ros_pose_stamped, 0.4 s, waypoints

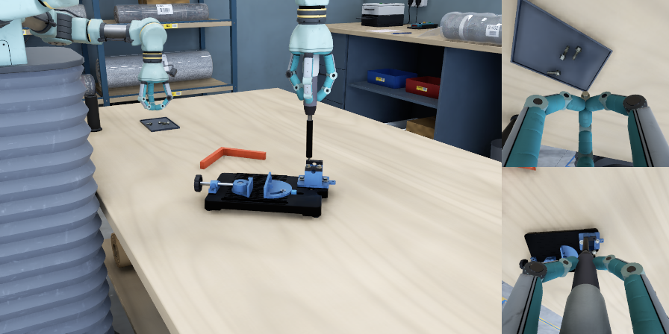R 643 -256 217, 1 -1 -100, 34 -94 1, 21, tips 0 -20 146, 16 10 146, -15 8 146. L 484 389 67, -6 -7 -100, 83 -56 -1, 1, tips 0 9 133, 8 -5 133, -7 -4 132. Base. Camera 49 -1140 438, 43 84 -34, 89 -46 -1
right_pose: {position: {x: 0.6433, y: -0.2559, z: 0.2167}, orientation: {x: 0.985, y: 0.175, z: 0.003, w: 0.007}}
right_gripper: {position: 0.0213}
right_thumb: {thumb_x: 0.0000, thumb_y: -0.0195, thumb_z: 0.1456}
right_index: {index_x: 0.0160, index_y: 0.0105, index_z: 0.1456}
right_middle: {middle_x: -0.0153, middle_y: 0.0081, middle_z: 0.1456}
left_pose: {position: {x: 0.4841, y: 0.3891, z: 0.0672}, orientation: {x: 0.881, y: 0.470, z: -0.042, w: 0.018}}
left_gripper: {position: 0.0010}
left_thumb: {thumb_x: 0.0000, thumb_y: 0.0088, thumb_z: 0.1326}
left_index: {index_x: 0.0076, index_y: -0.0045, index_z: 0.1328}
left_middle: {middle_x: -0.0069, middle_y: -0.0040, middle_z: 0.1320}
base: {forward: 0.0000, left: 0.0000, turn_left: 0.000}

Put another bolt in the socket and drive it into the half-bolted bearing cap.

right_pose: {position: {x: 0.6435, y: -0.2565, z: 0.2165}, orientation: {x: 0.985, y: 0.175, z: 0.003, w: 0.006}}
right_gripper: {position: 0.0066}
right_thumb: {thumb_x: 0.0020, thumb_y: 0.0045, thumb_z: 0.1316}
right_index: {index_x: -0.0141, index_y: -0.0115, index_z: 0.1205}
right_middle: {middle_x: 0.0097, middle_y: -0.0059, middle_z: 0.1286}
left_pose: {position: {x: 0.4716, y: 0.3278, z: 0.1017}, orientation: {x: 0.908, y: 0.396, z: -0.041, w: 0.126}}
left_gripper: {position: 0.0003}
left_thumb: {thumb_x: 0.0000, thumb_y: 0.0048, thumb_z: 0.1296}
left_index: {index_x: 0.0035, index_y: 0.0005, index_z: 0.1288}
left_middle: {middle_x: -0.0048, middle_y: -0.0029, middle_z: 0.1309}
base: {forward: 0.0000, left: -0.0001, turn_left: 0.000}
